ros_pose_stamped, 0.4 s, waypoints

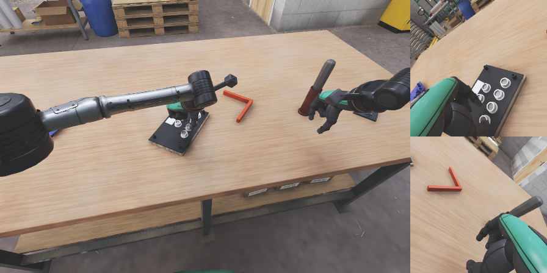R 527 -341 112, 0 0 -100, 100 9 0, 23, tips 15 20 125, 15 73 125, 6 43 74, -10 41 66, -21 39 59. L 578 40 71, 0 0 -100, -83 -56 0, 15, tips 15 -26 124, 15 -68 125, 6 -43 74, -10 -40 66, -21 -39 59. Base. Head -1 42. Camera 142 -3 516, 64 -2 -77, -2 -100 0
right_pose: {position: {x: 0.5271, y: -0.3411, z: 0.1123}, orientation: {x: 0.675, y: 0.738, z: 0.002, w: 0.001}}
right_gripper: {position: 0.0232}
right_thumb: {thumb_x: 0.0149, thumb_y: 0.0201, thumb_z: 0.1245}
right_index: {index_x: 0.0152, index_y: 0.0734, index_z: 0.1252}
right_middle: {middle_x: 0.0062, middle_y: 0.0432, middle_z: 0.0744}
right_ring: {ring_x: -0.0103, ring_y: 0.0408, ring_z: 0.0659}
right_little: {little_x: -0.0211, little_y: 0.0395, little_z: 0.0592}
left_pose: {position: {x: 0.5784, y: 0.0401, z: 0.0707}, orientation: {x: 0.883, y: -0.469, z: -0.002, w: 0.001}}
left_gripper: {position: 0.0150}
left_thumb: {thumb_x: 0.0149, thumb_y: -0.0259, thumb_z: 0.1243}
left_index: {index_x: 0.0152, index_y: -0.0684, index_z: 0.1253}
left_middle: {middle_x: 0.0065, middle_y: -0.0433, middle_z: 0.0738}
left_ring: {ring_x: -0.0097, ring_y: -0.0404, ring_z: 0.0662}
left_little: {little_x: -0.0212, little_y: -0.0389, little_z: 0.0595}
base: {forward: 0.0000, left: 0.0000, turn_left: 0.000}
head: {pan: -0.024, tilt: 0.732}

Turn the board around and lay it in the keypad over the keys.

right_pose: {position: {x: 0.5279, y: -0.3407, z: 0.1118}, orientation: {x: 0.675, y: 0.738, z: 0.002, w: -0.002}}
right_thumb: {thumb_x: 0.0148, thumb_y: 0.0204, thumb_z: 0.1246}
right_index: {index_x: 0.0151, index_y: 0.0725, index_z: 0.1252}
right_middle: {middle_x: 0.0058, middle_y: 0.0431, middle_z: 0.0737}
right_ring: {ring_x: -0.0103, ring_y: 0.0408, ring_z: 0.0660}
right_little: {little_x: -0.0218, little_y: 0.0395, little_z: 0.0584}
left_pose: {position: {x: 0.5793, y: 0.0407, z: 0.0691}, orientation: {x: 0.883, y: -0.469, z: -0.002, w: 0.001}}
left_gripper: {position: 0.0149}
left_thumb: {thumb_x: 0.0149, thumb_y: -0.0260, thumb_z: 0.1243}
left_index: {index_x: 0.0151, index_y: -0.0680, index_z: 0.1253}
left_middle: {middle_x: 0.0064, middle_y: -0.0435, middle_z: 0.0740}
left_ring: {ring_x: -0.0098, ring_y: -0.0405, ring_z: 0.0663}
left_little: {little_x: -0.0209, little_y: -0.0388, little_z: 0.0594}
base: {forward: 0.0129, left: 0.1029, turn_left: -0.215}
